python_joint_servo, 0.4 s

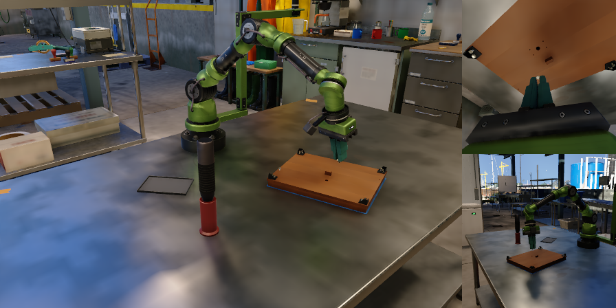R joints -15 44 -15 74 -130 -75 105, 523 117 98, 3 28 -96, -100 5 -1, 6. Camera 1079 -730 534, -71 57 -40, 63 78 -2
arm.servo_j([-0.265, 0.765, -0.257, 1.290, -2.262, -1.300, 1.830])
arm.gripper.move(0.006)

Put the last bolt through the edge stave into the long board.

arm.servo_j([-0.418, 0.971, -0.298, 0.893, -2.432, -1.523, 1.872])
arm.gripper.move(0.000)
